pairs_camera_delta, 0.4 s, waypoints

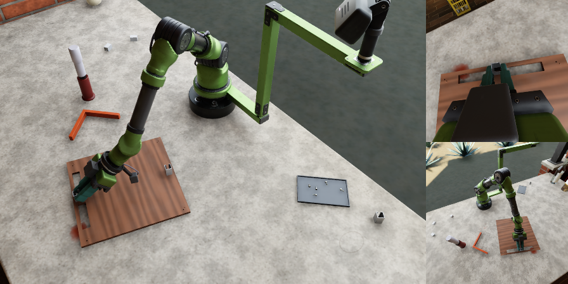R -379 147 1140, -71 64 30, -36 -69 63, 18. Camera 970, 0 -68 -74

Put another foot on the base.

position x=+0 y=+2 z=+3 rotation rx=-0.1 ry=+0.0 rz=+0.0 grip=-18
